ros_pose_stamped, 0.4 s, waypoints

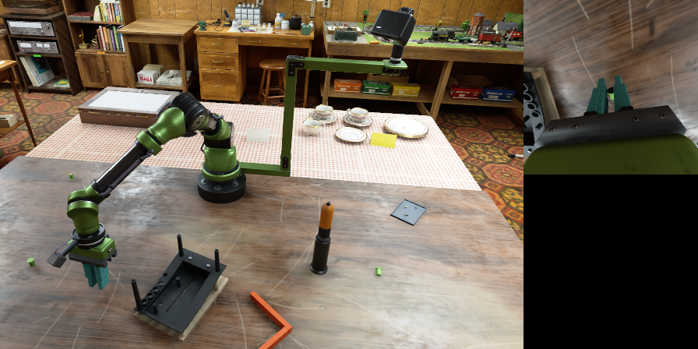R 468 -216 794, 11 -2 -99, -14 -99 0, 16. Camera 1036 231 1515, -83 -7 -55, -10 99 2
pose: {position: {x: 0.4678, y: -0.2156, z: 0.7936}, orientation: {x: 0.996, y: -0.072, z: 0.054, w: 0.005}}
gripper: {position: 0.0157}

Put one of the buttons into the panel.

pose: {position: {x: 0.4691, y: -0.1716, z: 0.8155}, orientation: {x: 0.968, y: 0.050, z: 0.244, w: -0.015}}
gripper: {position: 0.0136}
